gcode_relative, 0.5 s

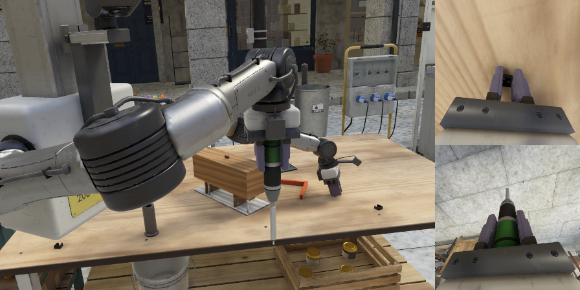R 468 53 384, 0 -1 -100, 88 47 0, 33. L 500 741 19, 28 2 -96, 7 -100 0, 18. Base. Camera 664 -569 629, -42 85 -30, 90 43 -6

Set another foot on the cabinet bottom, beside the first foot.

T1 G91 G1 X0.0 Y0.0 Z0.0 A0.0 B0.0 C0.0 S0.5
T2 G91 G1 X0.7 Y-0.4 Z10.4 A0.0 B0.0 C0.0 S0.2
